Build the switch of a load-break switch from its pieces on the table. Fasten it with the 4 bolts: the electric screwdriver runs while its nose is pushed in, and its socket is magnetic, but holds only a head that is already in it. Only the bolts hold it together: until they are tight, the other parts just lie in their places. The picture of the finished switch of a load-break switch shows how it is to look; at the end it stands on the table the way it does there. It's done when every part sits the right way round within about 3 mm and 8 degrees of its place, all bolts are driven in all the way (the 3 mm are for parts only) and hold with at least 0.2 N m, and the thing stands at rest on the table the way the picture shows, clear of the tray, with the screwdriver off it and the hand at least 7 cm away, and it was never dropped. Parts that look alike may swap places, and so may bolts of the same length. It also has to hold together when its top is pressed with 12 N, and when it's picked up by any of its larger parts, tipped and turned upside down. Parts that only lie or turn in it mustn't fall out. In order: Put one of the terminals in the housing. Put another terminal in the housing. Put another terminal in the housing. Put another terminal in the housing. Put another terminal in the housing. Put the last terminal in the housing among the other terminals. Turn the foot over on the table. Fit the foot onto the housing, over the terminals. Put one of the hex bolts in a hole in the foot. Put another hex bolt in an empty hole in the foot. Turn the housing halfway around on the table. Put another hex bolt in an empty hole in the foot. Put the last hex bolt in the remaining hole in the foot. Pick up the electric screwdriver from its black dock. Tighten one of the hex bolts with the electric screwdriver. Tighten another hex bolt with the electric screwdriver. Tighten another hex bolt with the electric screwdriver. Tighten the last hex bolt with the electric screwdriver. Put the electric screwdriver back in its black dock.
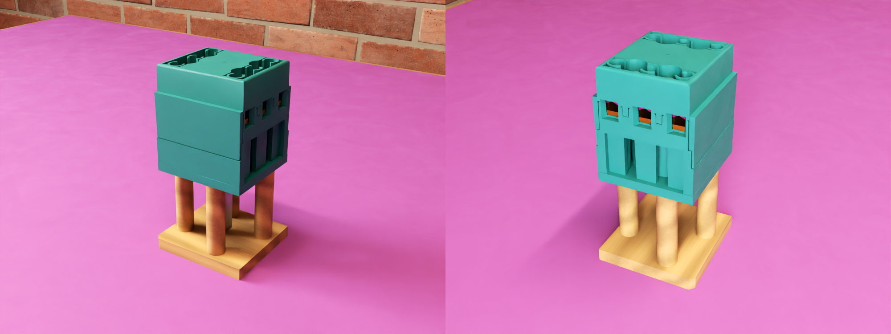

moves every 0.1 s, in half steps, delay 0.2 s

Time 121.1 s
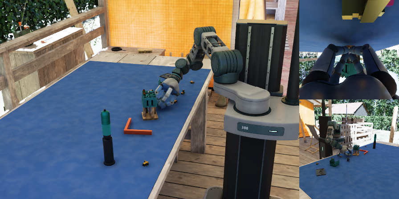C524 R509697688450558435531442425008t500487658i513500657m500513658r486500658e567611700

R535454541509544436500
R544474546513556427500
R545486547516564426500
R544490549520568431500
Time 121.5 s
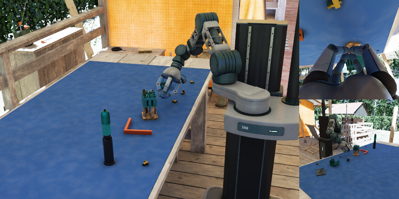C524 R515687695459576450491442419008t500487658i513500657m500513658r486500658e567592691

R544490546525570437500
R544492542528570444500
R540492537529564454500
R532494531528554466500
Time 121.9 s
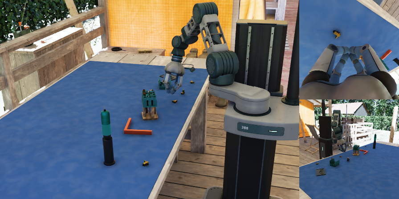C524 R525685705481595477432470433008t500487658i513500657m500513658r486500658e563577675

R522496525524540475500
R513498516517528482500
R506500509508514491500
hold
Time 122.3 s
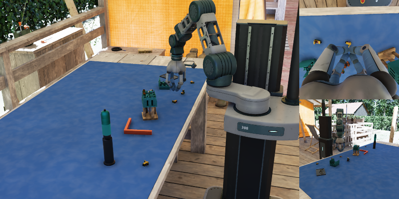C524 R531684712498600498409497458008t500487658i513500657m500513658r486500658e558573664

R502500501501500498500
hold
hold
Rt500498501i503500501m500502501r497500501
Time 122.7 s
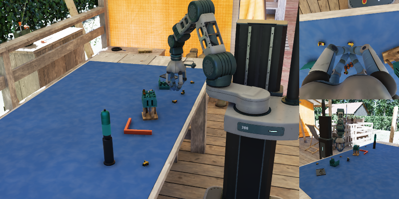C524 R532684713500600500408500462008t500487658i513500657m500513658r486500658e557573663

Rt500482506i521500506m500518506r484500505
Rt500454508i561500506m500546508r441500506
Rt500441503i587500493m500567501r406500489
Rt500444495i581500481m500563494r417500482
Rt500461492m500542492
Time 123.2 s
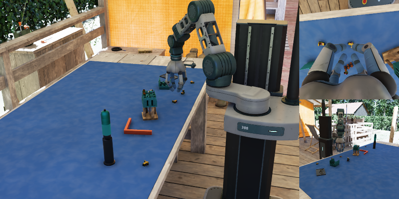C524 R532684713500600500408500462043t500467664i534500664m500530663r468500663e557573663

Ri523500487r477500487
Rt500492497i517500487r484500489
Ri512500491r489500491
hold
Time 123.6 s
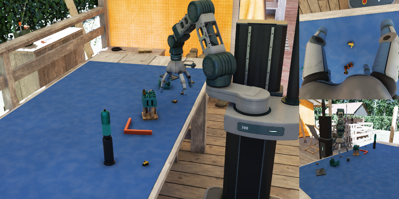C524 R532684713500600500408500462160t500408659i612500647m500591659r387500647e557573663

hold
hold
hold
hold
R500500500500502500500t500503500m500497500
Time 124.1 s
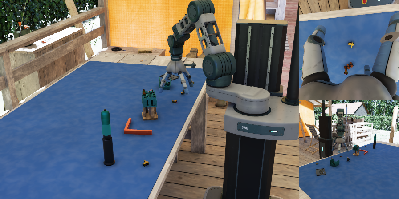C524 R532684713500600500408500462160t500407658i624500638m500593658r376500638e557573663

R500504500500516500500t500512500m500488500
R500510500500536500500
R498516499500560500500t500511499m500490499
R497520498500580500500t500511499m500491499
R498522499500590500500t500511500m500490499
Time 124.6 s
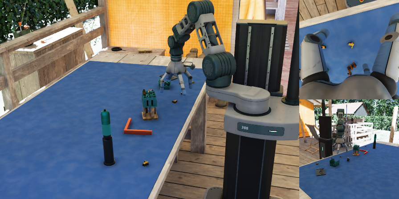C524 R532686713500600500402500478145t500418658i624500638m500583658r376500638e556573663

R500522500500592500500t500512500m500489500
R500526500500582500500t500513500m500489500
R498532499500564500500t500512500m500488500
R500536500502538501500t500512500m500488500
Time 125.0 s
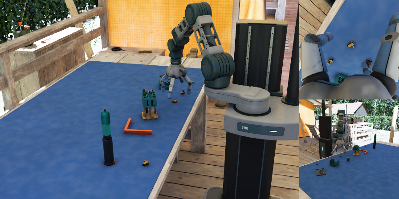C524 R532690713500600500409500541120t500432657i624500638m500571658r376500638e554576664

R502536501t500512500m500488500
R501524498500502500500t500512500m500488500
Rt500512500m500488500
R500500500t500512500m500488500
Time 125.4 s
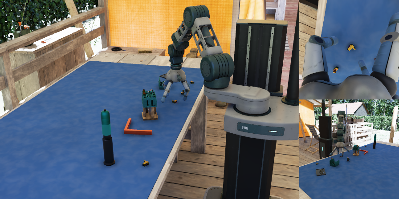C524 R532697713500600500421500561090t500448657i624500638m500557658r376500638e552579667

Rt500512500m500488500
Rt500512500m500488500
Rt500512500m500487500
Rt500512500m500487500
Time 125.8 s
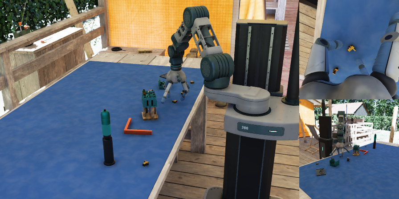C524 R532698713500600500421500561062t500463658i624500638m500543658r376500638e552580667

Rt500512500m500487500
Rt500505500m500487500
Rt500503500m500492500
Rt500509496i498500502m500487494r501500501
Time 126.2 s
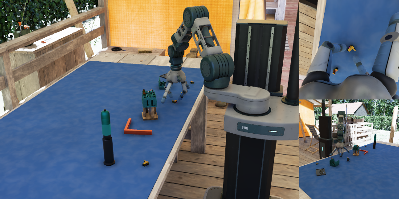C524 R532698713500600500421500561032t500478658i624500638m500528658r376500638e552580667

Rt500519491i495500505m500475486r504500504
Rt500524487i493500506m500468479r507500506
Rt500515491i493500506m500478486r507500506
Rt500506497i493500505m500490494r507500506
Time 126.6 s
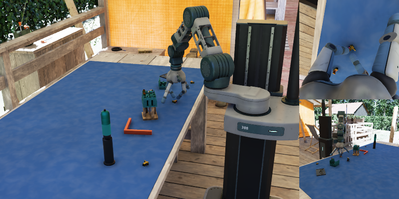C524 R532698713500600500421500561000t500491652i621500641m500509650r378500640e552580667

Rt500488507i506500495m500513509r494500495
hold
R501502498t500489505m500512507r494500495
R501510498r497500497
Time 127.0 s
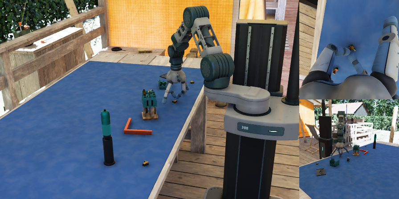C524 R532698713500600500421500561003t500488655i619500643m500510653r381500643e552580667

R501516498
R500518500500502500500
R501514498
hold
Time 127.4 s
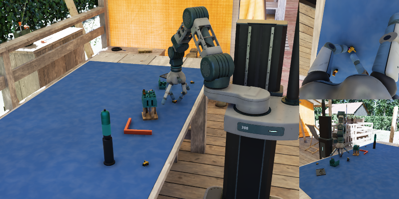C524 R532700712500600500421500561019t500480658i624500639m500519657r377500639e551581668

hold
R500500500
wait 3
R501500503
R499502504
R499502504
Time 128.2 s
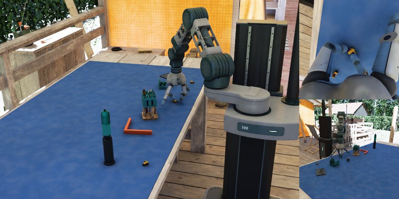C524 R532701712500600500421500562020t500480658i624500639m500519657r376500639e551582669

R499502502
R499502502
hold
R500504500
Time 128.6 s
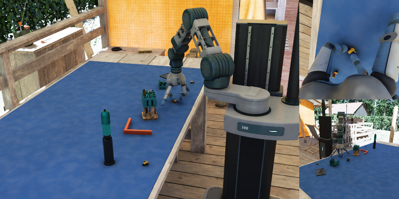C524 R532702713500600500421500562020t500480658i624500638m500519657r376500639e551582669

hold
R500500500
hold
hold
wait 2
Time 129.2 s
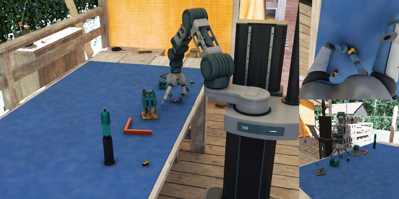C524 R532702713500600500421500562020t500480657i624500638m500519657r376500639e551583670

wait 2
Rt500505500m500495500
R502504501
Rt500505500m500495500
R500506500t500505500m500495500
Rt500505500m500495500
Rt500505500m500495500
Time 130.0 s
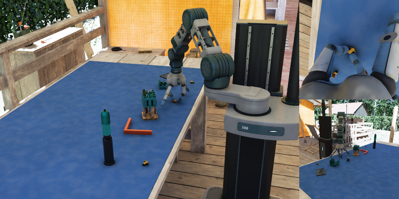C524 R532702713500600500421500562010t500485657i624500638m500515657r376500639e551583670

Rt500502499m500497499
Rt500504497i499500501m500493496r501500501
Rt500507495i495500505m500488493r505500505
Rt500508495i493500506r507500506
Rt500508496i493500506r507500506
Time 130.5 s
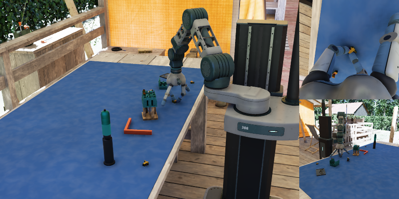C524 R532702713500600500421500562006t500487658i624500639m500512658r376500639e551583670

Ri493500506r507500506
R501498498t500507497i493500505r507500505
R501490498i494500504m500490495r506500504
R500474500t500506497i495500503m500491495r505500503
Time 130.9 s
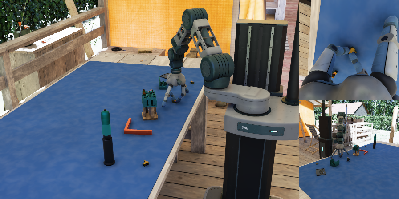C524 R532702713500600500421500562004t500488657i616500645m500511657r384500645e551583670

R499458497i494500504r506500504
R498438499i493500504r507500504
R498420499i493500504r507500504
R501404503r504500502
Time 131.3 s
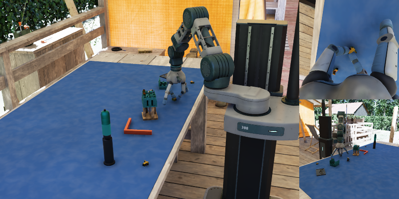C524 R532698713500600500421500562004t500488657i609500650m500512657r391500650e552580667

R503396502i496500502r504500502
R499396497500502500500i496500502r504500502
R490398486500506500500r504500502
R477406465498510499500i497500501r503500501
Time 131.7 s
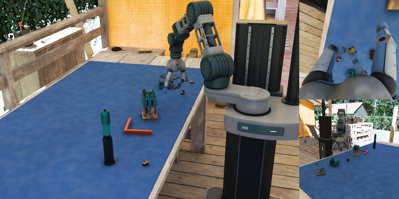C524 R532679713500600500421500562004t500488657i602500654m500512657r398500654e555572659

R465420448498518499500r503500501
R457440432498524499500i498500501
R451460419498528499500t500505498
R447478411498530499500
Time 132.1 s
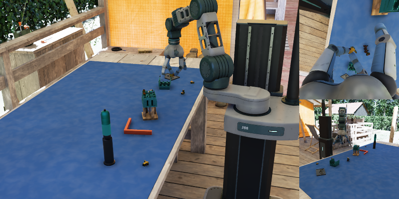C524 R528660707500600501426499567004t500488657i598500655m500512657r402500655e557567647

R445490410500530500500
R443498409500530500500t500506497m500492496
R443502406499530502500
R443502406497530501500
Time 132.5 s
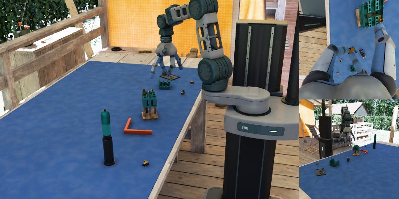C524 R517654690500600501442500581004t500488657i597500656m500512657r403500656e555564633

R446500408498530499500
R447500411500530500500
R446500408499530502500
R445500410499530502500
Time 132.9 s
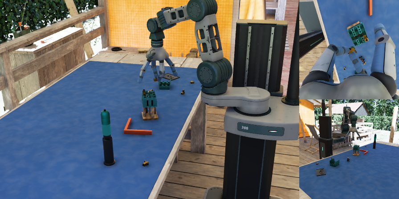C524 R505654670501600500461500592004t500488657i597500656m500512657r403500656e552563622

R444502412500532500500
R442500410500532500500
R440496406500530500500
R442502408499530502500
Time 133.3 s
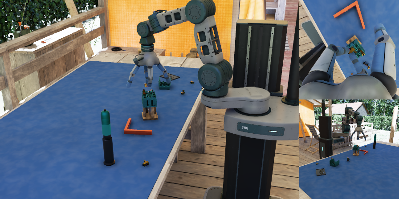C524 R494654652500600500483500598004t500488657i597500656m500512657r403500656e549564612

R445520410499528502500
R452548424499524502500
R466574443500518500500
R480594465500512500500
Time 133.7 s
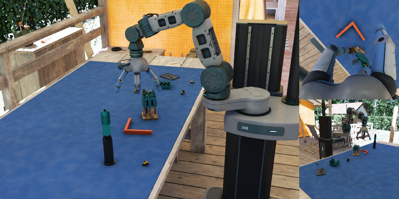C524 R482656633500600500504500600004t500488657i597500656m500512657r403500656e544565605

R493604486
R501600498
R503588502
R499570502
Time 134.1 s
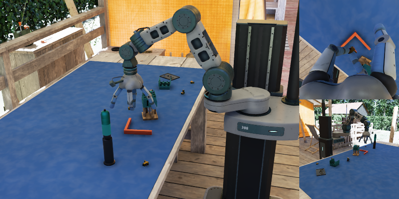C524 R477673624501600500514500599004t500488657i597500656m500512657r403500656e534570603

R497554501
R499534502
R500514500
hold
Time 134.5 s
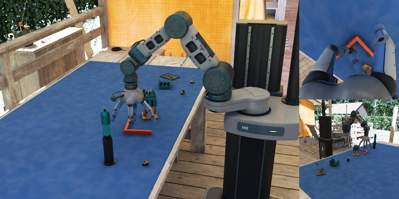C524 R477689624501600500514500599004t500488657i597500656m500512657r403500656e527576606

hold
hold
R502500501
hold
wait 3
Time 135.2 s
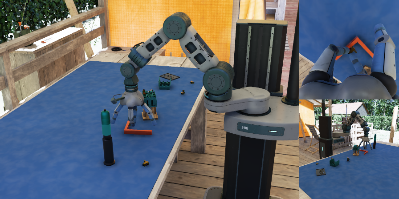C524 R477691624500600500514500599004t500488657i597500656m500512657r403500656e526577606

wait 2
R501508498500500507500t500505498i501500499m500493496r499500499
R505522496502500518500t500504498i503500498m500494497r497500498e511490502
R506526494503500521500i505500497r494500498
R505520496503500517500t500503498i506500497m500494497r493500497
R501516498502500511500i506500497m500495498r494500497
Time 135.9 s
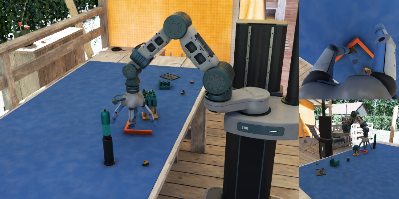C524 R477693624495600501514500599005t500488657i598500655m500512657r402500655e527576606

R500512500t500503499i506500497r495500497
R499512502i505500497r496500497
R497510501i504500498r496500498
R497508501i503500498r497500498
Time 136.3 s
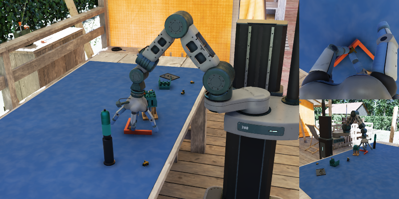C524 R477697623486599502514500599005t500488657i605500652m500512657r395500652e528575606

Ri503500498
Rr498500499
hold
hold
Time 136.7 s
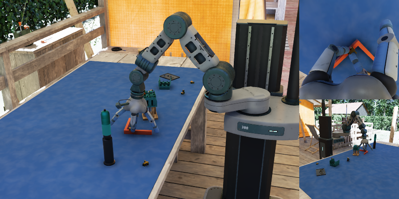C524 R477698624486599502514500599005t500488657i609500649m500512657r391500649e527576607

hold
Ri501500500r499500499
hold
R502492501
R502480504499500497500i501500499
R502478518498500492500i503500498
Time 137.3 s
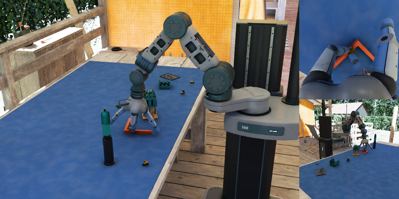C524 R477698624486599502514500599005t500488657i612500648m500512657r389500648e527576607

R500486536497500483500i502500498
R500498550496500478500i501500499r501500500
R499504555497500476500i501500499
R498512542497500479500i498500501
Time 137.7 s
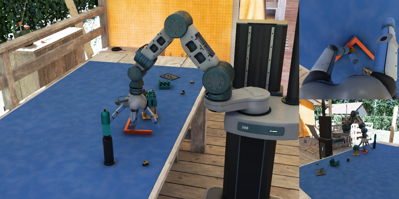C524 R477695627492600501514500599005t500488658i614500647m500512657r388500648e527576609

R497522522498500484500
R496526509
R495522504501500496500
R492514504
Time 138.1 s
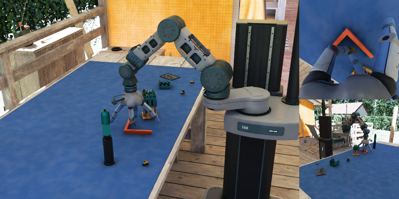C524 R477697636507600499514500599005t500488658i612500647m500512657r389500648e521582616

R491508503
R489502502
R492500502
R494498501
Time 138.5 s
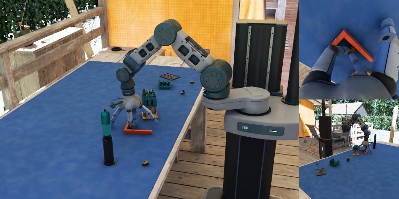C524 R476701637509600499514500599005t500488658i611500648m500512657r389500648e518586617

R499494502
R500492500501500503500
R500492500
R498494499499500504500
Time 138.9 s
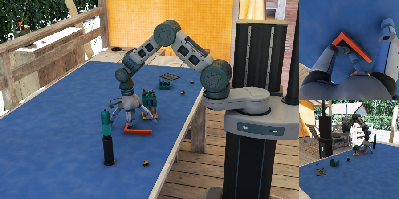C524 R475700637509600499514500599005t500488658i611500648m500512657r389500648e517586617

R497494501501500506500
R497492501500500507500
R496492499502500508500
R496494499502500508500
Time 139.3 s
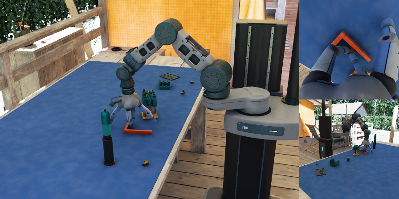C524 R474699637506600499514500599005t500488658i611500648m500512657r389500648e519584616

R496496499501500510500
R494496501501500513500
R496496502503500514500
R494494501503500514500
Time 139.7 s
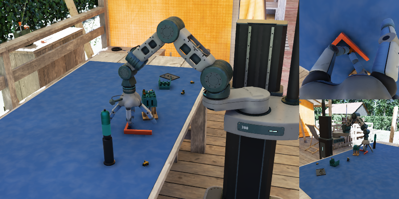C524 R473698637500600500514500599005t500488658i611500648m500512657r389500648e521582616

R496496499503500514500
R494498501503500514500
R494500501501500513500
R500500500
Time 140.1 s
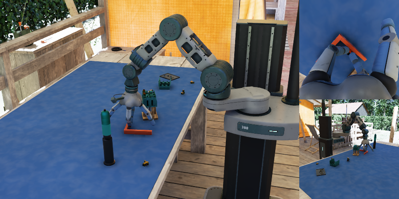C524 R472697637490599502514500599005t500488658i611500648m500512657r389500648e524580615

R508500498498500499500
R514498497498500489500
R517498497497500479500
R516502498497500479500
